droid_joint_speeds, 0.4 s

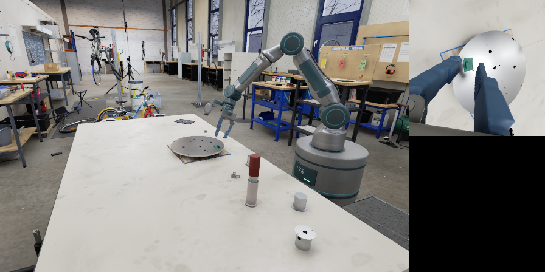R joints 42 30 109 42 35 46, 521 -308 106, 42 14 -90, 79 -53 29, 33. Torso joints 87. Base. Camera 1074 786 530, -37 -87 -33, -92 39 1

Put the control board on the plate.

[-0.33, 0.16, -0.46, -1.40, 0.38, 0.73, 0.64, 0.000, 0.000, 0.000, 0.000]
